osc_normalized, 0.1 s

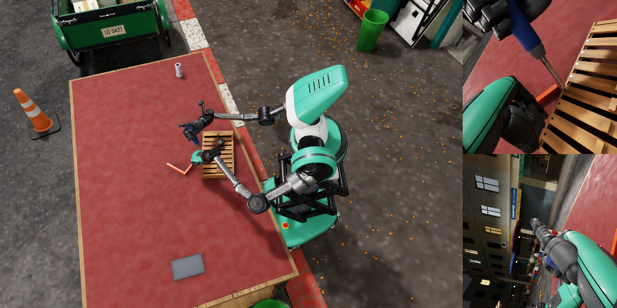R 643 -47 238, -14 90 41, 95 23 -19, 0, tips 67 94 80, 22 45 82, 5 39 78, -12 37 72, -29 44 74. L 600 15 63, 0 0 -100, -84 54 0, 0, tips 21 -44 80, 17 -47 124, 6 -43 74, -9 -40 66, -23 -39 60. Base. Camera 374 983 1579, 3 -56 -83, -100 -3 -2

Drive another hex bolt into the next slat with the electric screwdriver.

[-0.052, -0.041, 0.023, -0.027, -0.024, 0.001, 1.00, 0.000, 0.000, 0.000, 0.000, 0.000, 0.000, 0.000, 0.000, 0.000, 0.000, 0.000, 0.000, 0.000, 0.000, 0.000, 0.000, 0.000, 0.000, 0.000, 0.000, 0.000, 1.00, 0.000, 0.000, 0.000, 0.000, 0.000, 0.000, 0.000, 0.000, 0.000, 0.000, 0.000, 0.000, 0.000, 0.000, 0.000, 0.000, 0.000, 0.000]
